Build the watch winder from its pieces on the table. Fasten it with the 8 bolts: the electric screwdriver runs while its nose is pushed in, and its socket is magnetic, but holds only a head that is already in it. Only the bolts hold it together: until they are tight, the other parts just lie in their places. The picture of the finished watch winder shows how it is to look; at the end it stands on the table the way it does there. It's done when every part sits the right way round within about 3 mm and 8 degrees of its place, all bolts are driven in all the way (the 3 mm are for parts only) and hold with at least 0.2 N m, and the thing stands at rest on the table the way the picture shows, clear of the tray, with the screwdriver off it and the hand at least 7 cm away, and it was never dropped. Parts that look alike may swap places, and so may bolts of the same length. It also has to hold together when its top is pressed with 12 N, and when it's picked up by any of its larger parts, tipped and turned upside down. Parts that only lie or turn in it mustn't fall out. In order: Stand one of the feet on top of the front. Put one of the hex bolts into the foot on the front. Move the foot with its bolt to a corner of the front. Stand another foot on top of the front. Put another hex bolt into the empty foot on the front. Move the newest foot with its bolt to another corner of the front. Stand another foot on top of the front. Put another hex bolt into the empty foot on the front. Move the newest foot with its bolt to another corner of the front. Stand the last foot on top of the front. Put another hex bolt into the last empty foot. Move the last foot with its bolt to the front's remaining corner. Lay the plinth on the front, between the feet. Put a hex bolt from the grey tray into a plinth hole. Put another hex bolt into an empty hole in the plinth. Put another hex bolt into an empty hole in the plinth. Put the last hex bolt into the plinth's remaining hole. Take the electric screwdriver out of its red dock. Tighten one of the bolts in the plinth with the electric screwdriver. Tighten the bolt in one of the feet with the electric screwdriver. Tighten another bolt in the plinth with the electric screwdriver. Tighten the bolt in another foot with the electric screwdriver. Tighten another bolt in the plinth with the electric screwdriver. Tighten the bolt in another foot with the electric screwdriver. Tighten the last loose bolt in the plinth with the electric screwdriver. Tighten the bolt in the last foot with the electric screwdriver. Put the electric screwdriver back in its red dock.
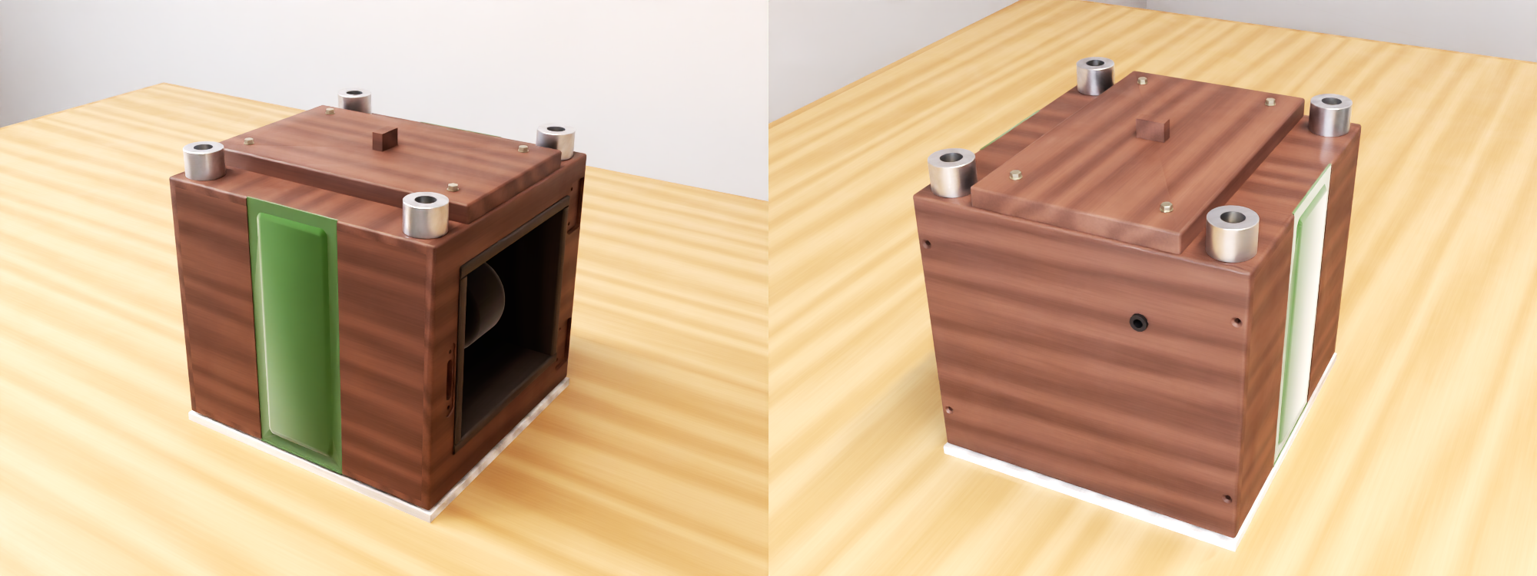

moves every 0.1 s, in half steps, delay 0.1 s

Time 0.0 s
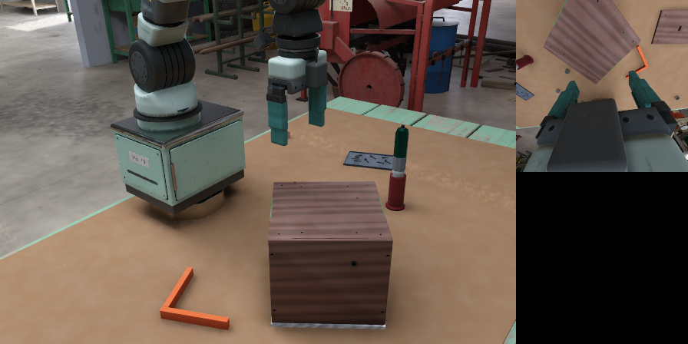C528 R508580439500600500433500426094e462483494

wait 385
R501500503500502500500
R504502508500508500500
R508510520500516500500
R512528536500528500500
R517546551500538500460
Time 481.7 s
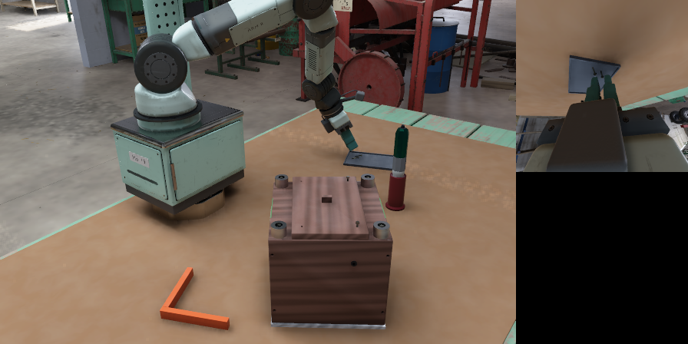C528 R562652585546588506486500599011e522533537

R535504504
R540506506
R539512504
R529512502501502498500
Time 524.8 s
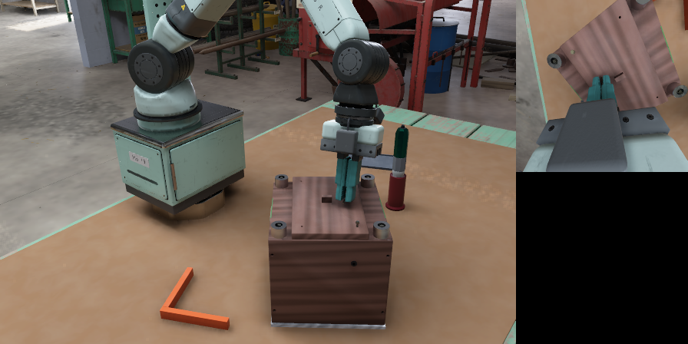C528 R528609432488597477411500545006e497501496

hold
R500502500
R500506500
R500508500
R500508500
R500508500
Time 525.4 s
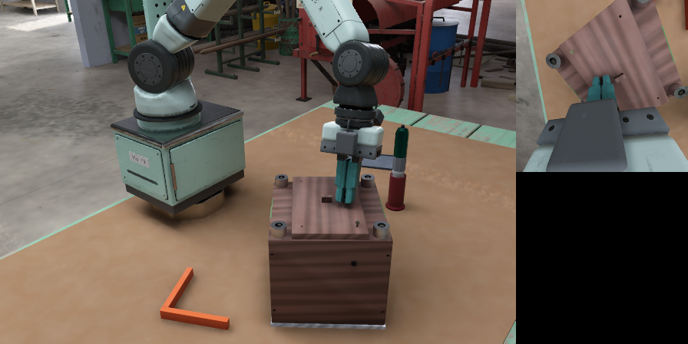C528 R528610432488597477411500545006e497501496

R500510500
R500500500
hold
hold
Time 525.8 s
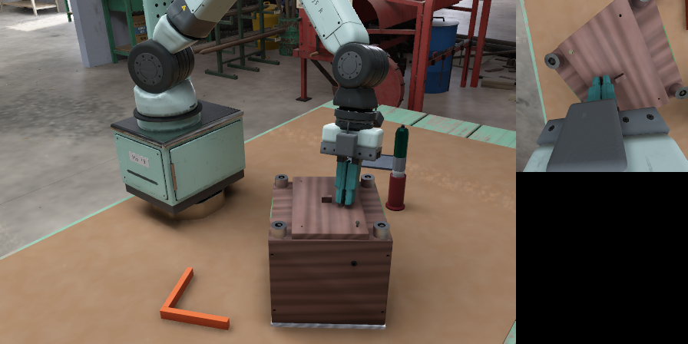C528 R528611432488597477411500545006e497502496

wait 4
R500500500500500500514
R500500500500500500505
hold
hold
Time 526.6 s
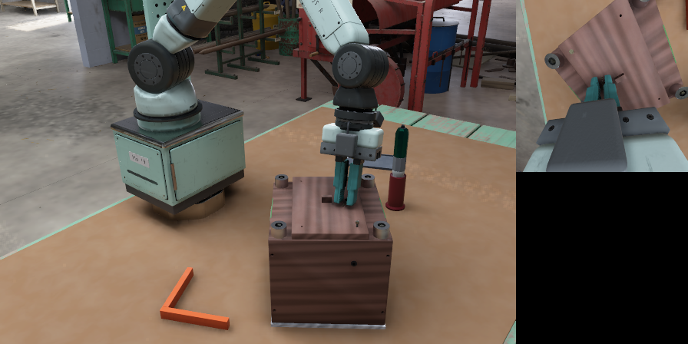C528 R528611432488597477411500545011e497502496

R500500500497500503500
R500500500492500505500
R501498503484500509500
R500496500474500514500
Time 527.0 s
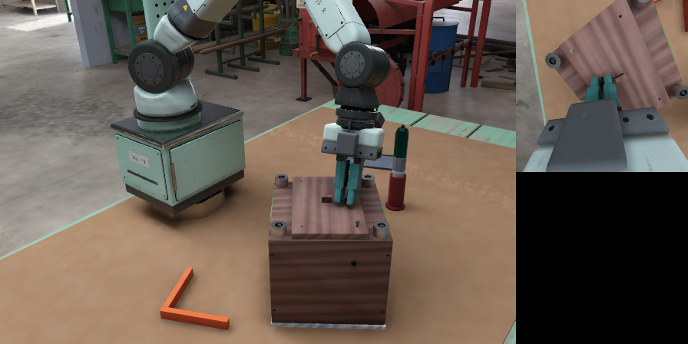C528 R528611432486595473411500545011e498502498

R499496502466500517500
R499494502458500521500
R501494503457500523500
R502496501457500523500
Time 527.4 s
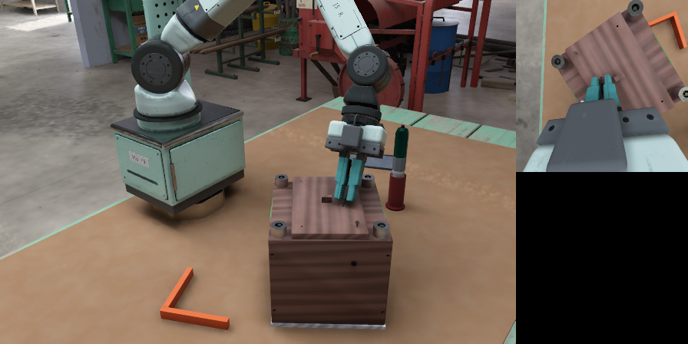C528 R528610433474583450411500545011e508508513

R502496501461500520500
R502496501466500517500
R500498500474500512500
R500500500482500508500
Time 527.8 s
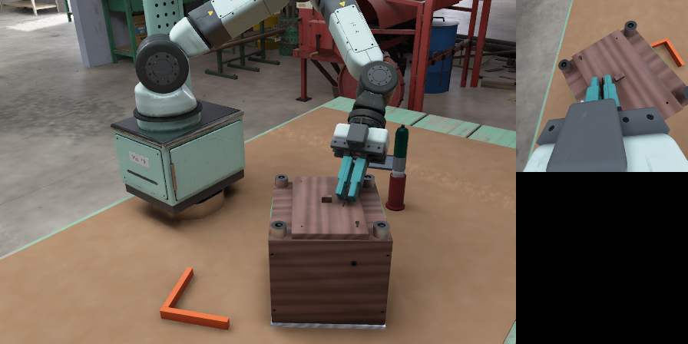C528 R528609433464563431411500546011e518522531

R500500500490500505500
hold
hold
hold
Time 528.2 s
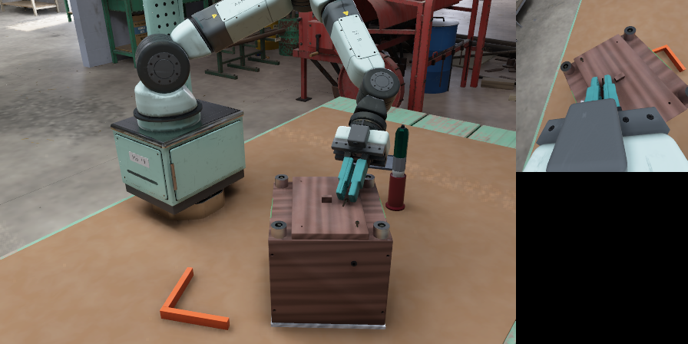C528 R528609433463557427411501546011e520528536

hold
hold
hold
hold
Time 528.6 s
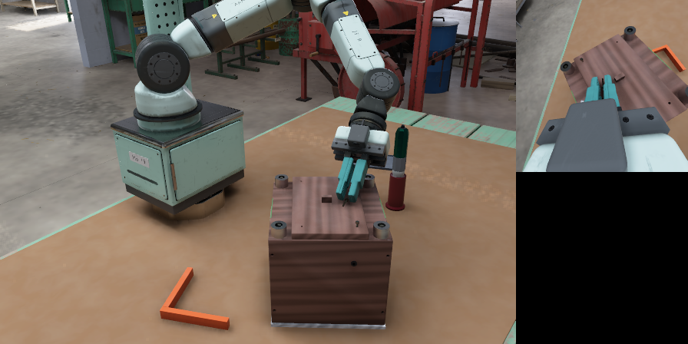C528 R528609433463557427411501546011e520528536

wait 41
R500500500500500500489
hold
hold
hold
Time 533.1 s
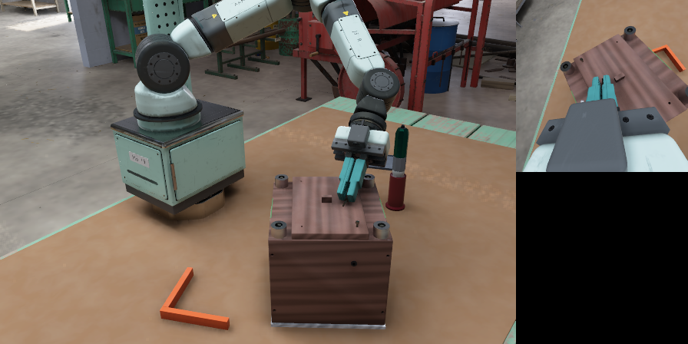C528 R528609433463557427411501546007e520528536

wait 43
R500490500
R498480499502500501500
R491466495510500495500
R483456487523500489500
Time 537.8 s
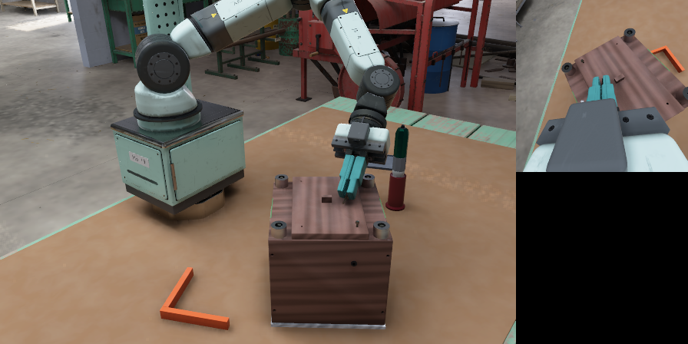C528 R528607433463558427411500546006e519527535

R477460481537500482500
R471472474545500476500
R468486471550500474500
R468492471550500474500
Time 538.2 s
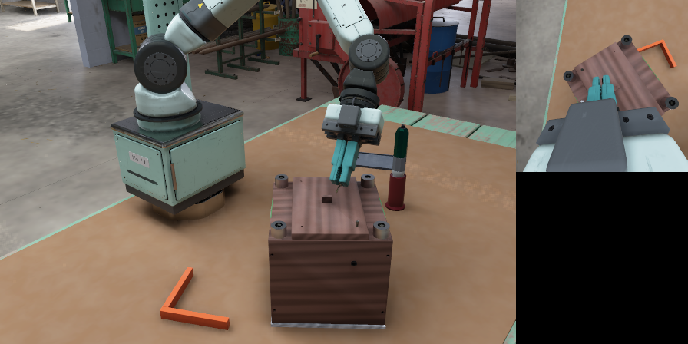C528 R523599429471577443411500546006e508507520

R470496472550500474500
R470500472550500474500
R469506469552500475500
R468510471552500475500
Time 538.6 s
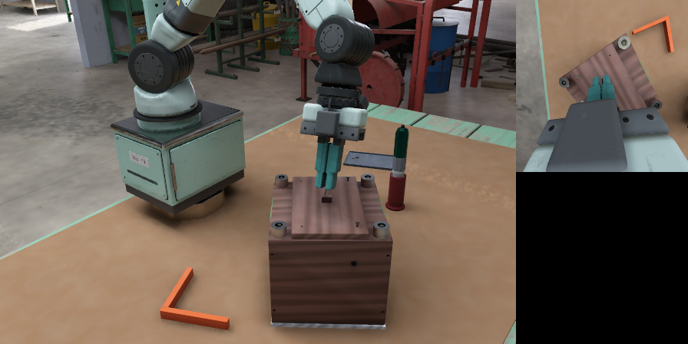C528 R517598423487596475411500546006e490496496

R469512469551500472500
R470516472551500472500
R472520472548500475500
R474522478544500478500
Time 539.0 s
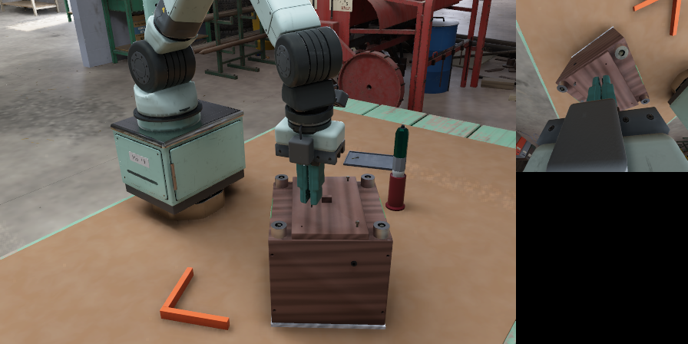C528 R510600417506599511411500545006e478500474

R477520481537500482500
R483518483529500485500
R487516489521500491500
R490514492513500494500
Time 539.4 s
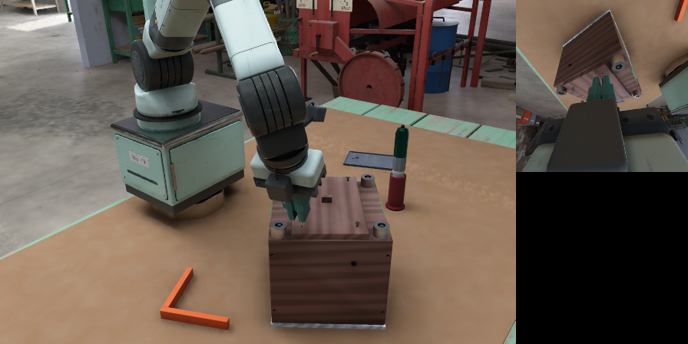C528 R506604412519591537411500545006e472511458

R497508497
R498504499
hold
hold
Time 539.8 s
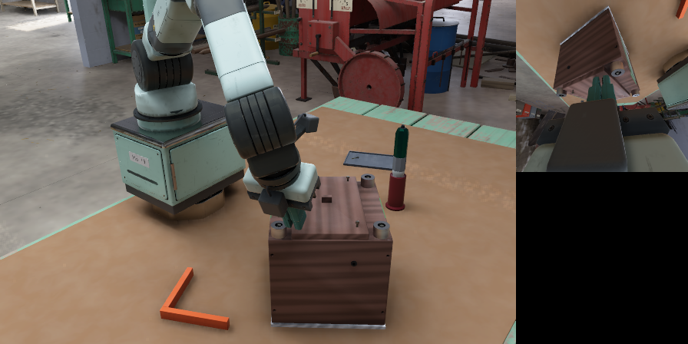C528 R504606411521588542411500545006e470514454

hold
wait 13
R503500503
R504502506
R505502508
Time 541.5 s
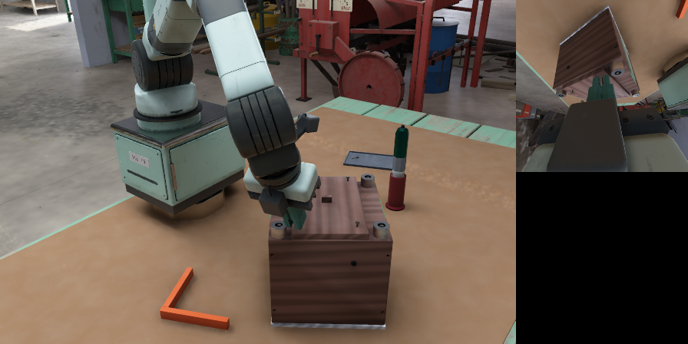C528 R505606412521588542411500545006e470514454

R505502508
R505502508
R505502508
R504506506
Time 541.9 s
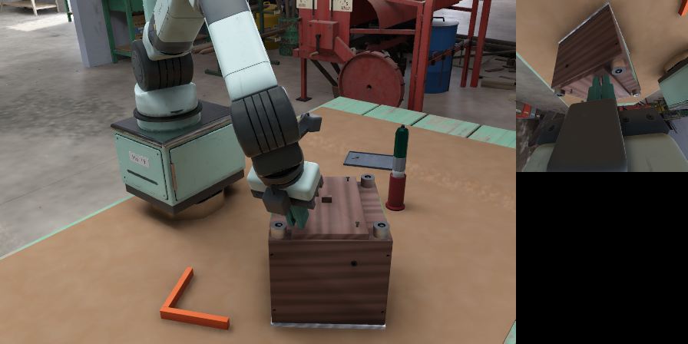C528 R506607414521588542411500545006e471514455

R501508503
R500508500
R500506500
R500506500
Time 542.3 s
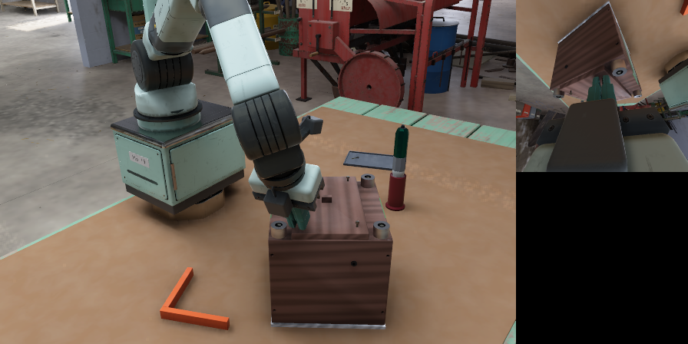C528 R506608414521588542411500545006e471514455

hold
R500504500
R498504499
R497504501
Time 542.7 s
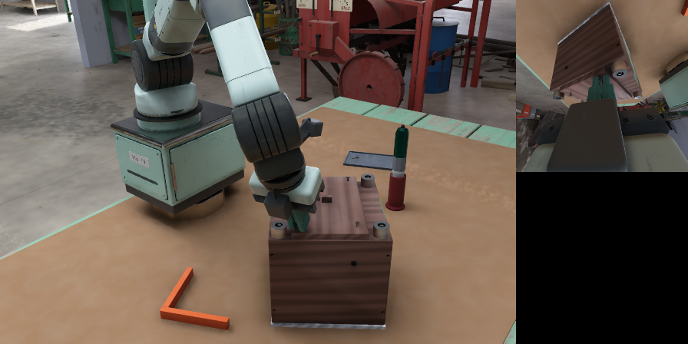C528 R506609414521588542411500545006e471514455

hold
R500500500
hold
R500500500500500500514
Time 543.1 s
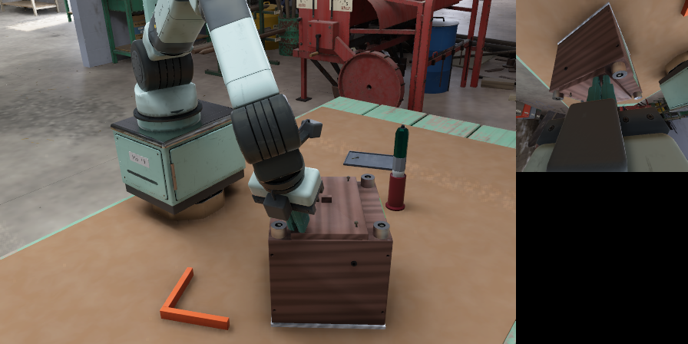C528 R506609414521588542411500545006e471514455

R500500500500500500505
hold
hold
hold
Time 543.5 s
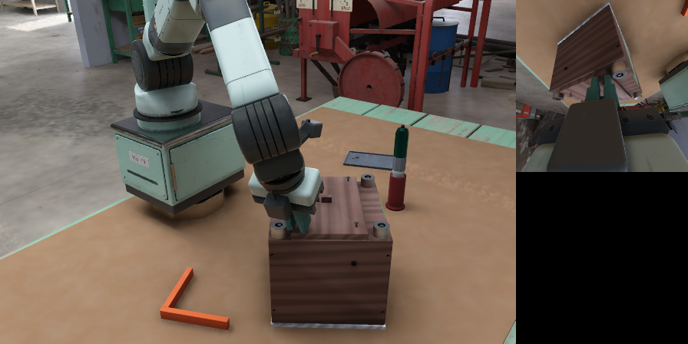C528 R506609414521588542411500545011e471514455

hold
hold
hold
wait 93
R500494500
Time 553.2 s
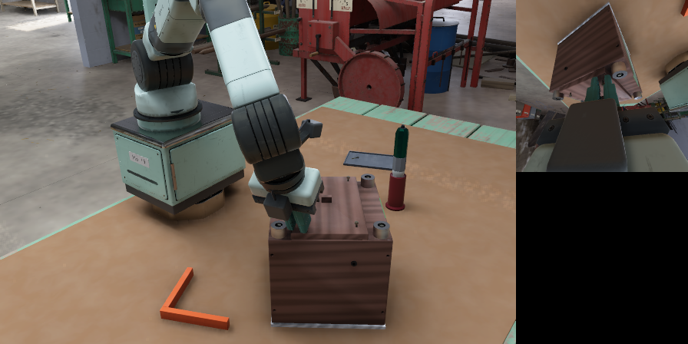C528 R506610414521588542411500545011e471514455

R500484500
R504472508500492500500
R509460522500478500500
R518458539497464501500
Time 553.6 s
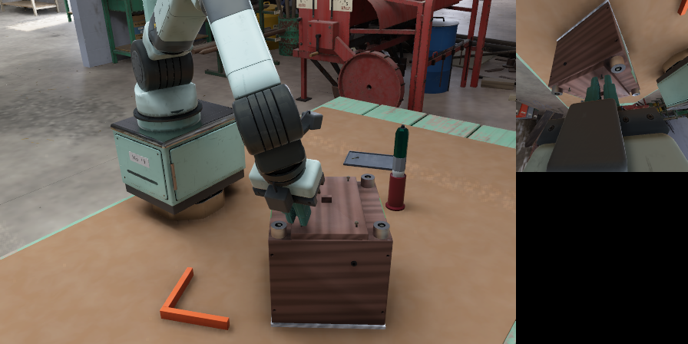C528 R506605415519588543409500541011e471513456

R524470551496454500500
R525484558496446500500
R525494558496444500500
R526498557496446500500
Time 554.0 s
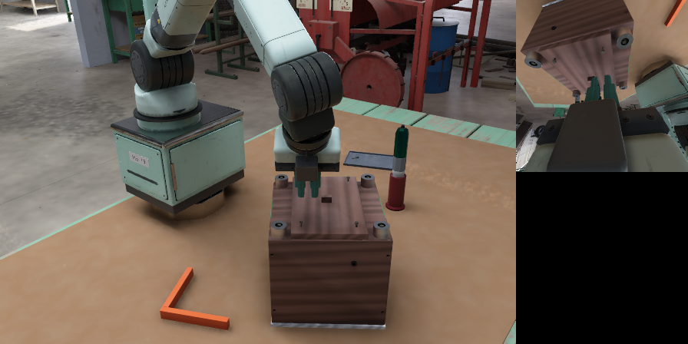C528 R511600426504590544400500508011e475508462

R526502561496444500500
R524504560494444500500
R526506563494444498500
R524508562496444499500
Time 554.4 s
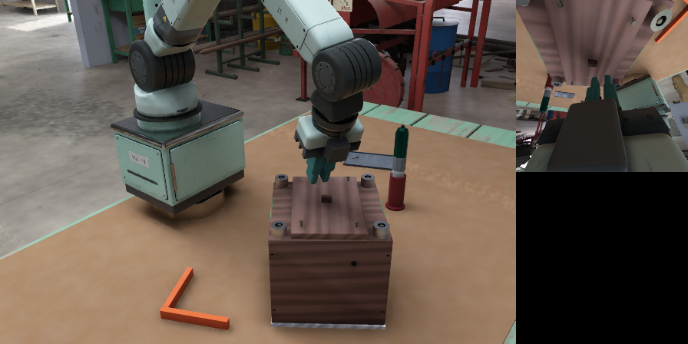C528 R517600439487591538405500468011e480505470

R522508562496444499500
R521508559496444499500
R523510560495444496500
R522510562495444496500
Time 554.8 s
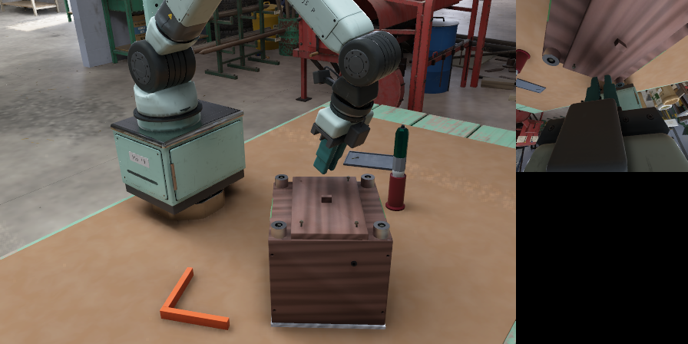C528 R521602452474593528426500432011e485502477

R522512562497446497500
R523512564498446495500
R523514564498446495500
R524516567498444495500
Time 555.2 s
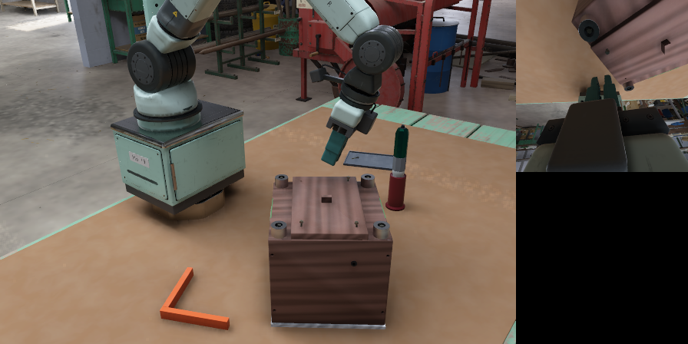C528 R526605465469594514459500409011e488499486

R524516567500444496500
R524516569500444496500
R523514564500446494500
R522514562500446494500
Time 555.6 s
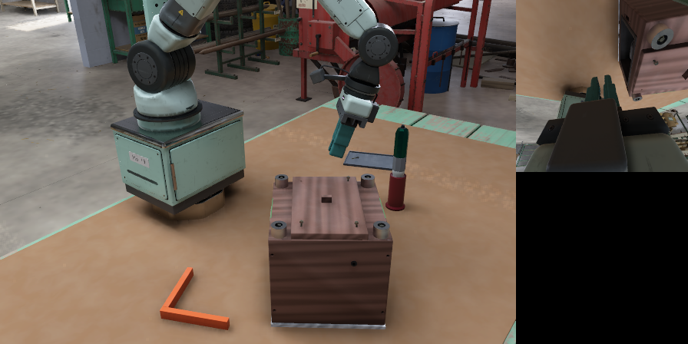C528 R531608479469595500499499400011e490497493

R521518563502446494500
R521520563501446496500
R519520563501446496500
R519520565502444494500
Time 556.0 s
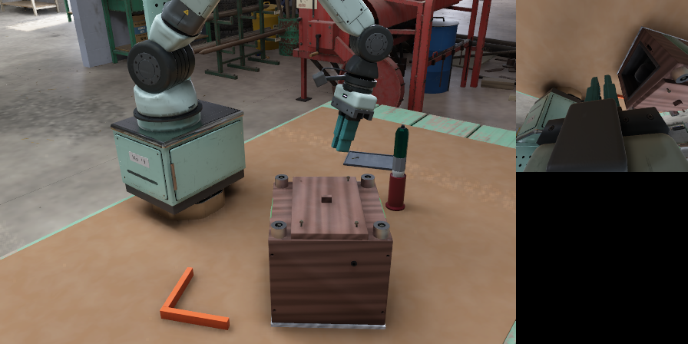C528 R536612492475596489538500408011e493497499

R517520562504444495500
R517520564504446495500
R517520564504446495500
R517520562503446497500
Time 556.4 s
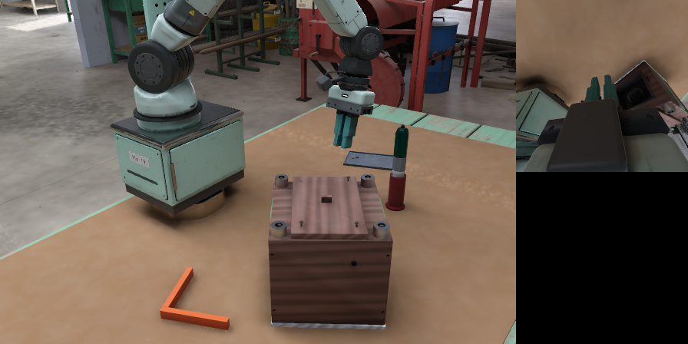C528 R539616506484597483572500430011e496497505

R517520562505444498500
R514522561505444498500
R513522562505444498500
R515522563505444498500
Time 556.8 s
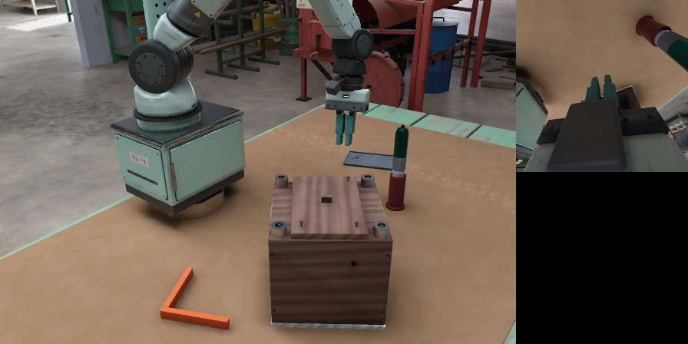C528 R542621519493598482594500465011e499499509

R517522562505446498500
R516522561504446500500
R516522559506446500500
R517524562506444500500
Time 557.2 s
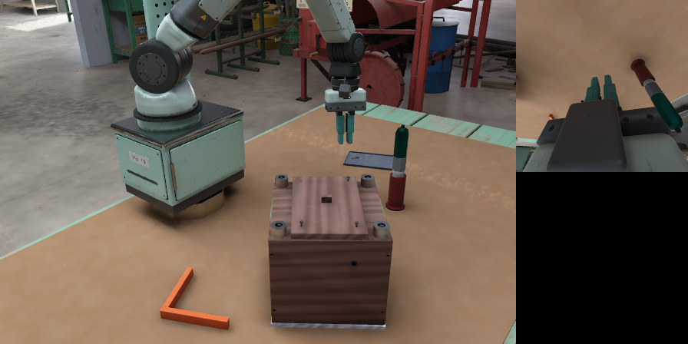C528 R546625532501599484600500505011e503503513

R518524560506444500500
R517524558506444502500
R519524558506444502500
R517524558504444501500
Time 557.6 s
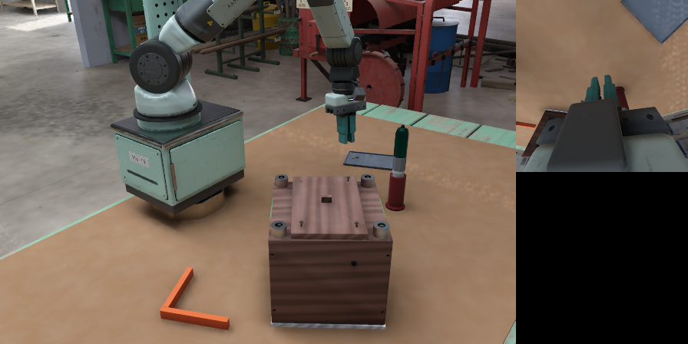C528 R550631545505599489590500544011e508508515

R515526557504446501500
R516528555506446502500
R518528554505444504500
R518530554503444503500
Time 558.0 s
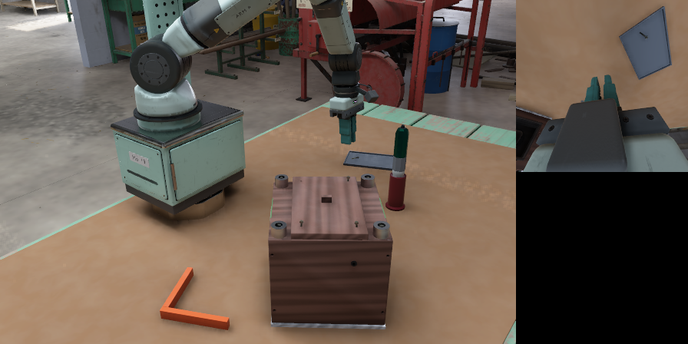C528 R553636557506600495565500576011e514516517

R518532556503444503500
R516532555502446505500
R516534555502446505500
R517534553502448505500
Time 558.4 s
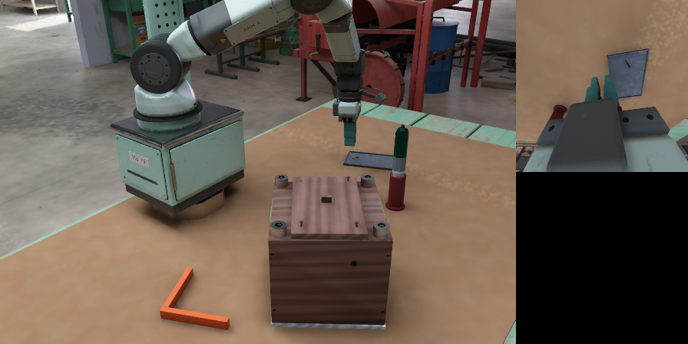C528 R557643568504600498529500596011e521527519

R516534549501450503500
R516534542501456503500
R515532533501466503500
R512528526501476503500
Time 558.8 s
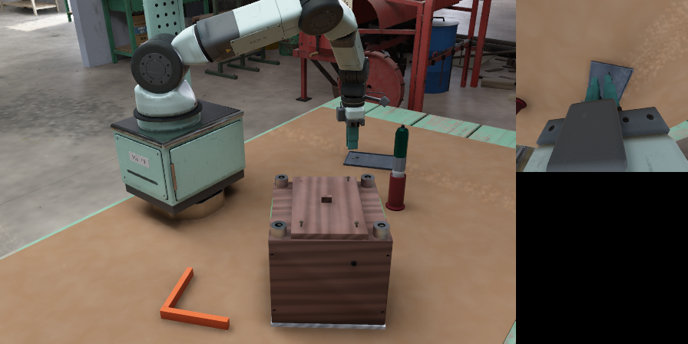C528 R560650578501600500495500600011e525539523

R505520515500488500500
R502514507500496500500
R501506503500498500500
hold
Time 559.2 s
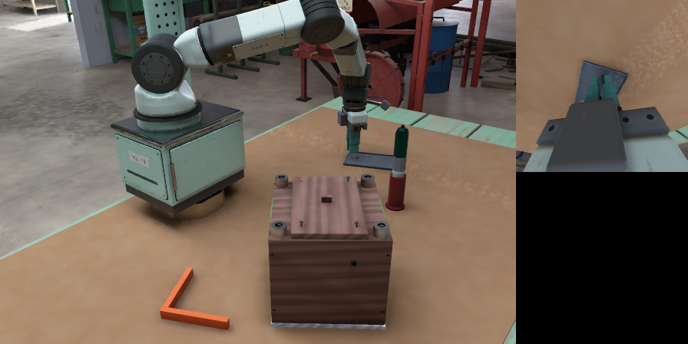C528 R561654581500600500487500599011e527545526

hold
hold
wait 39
R504500500
R508500501
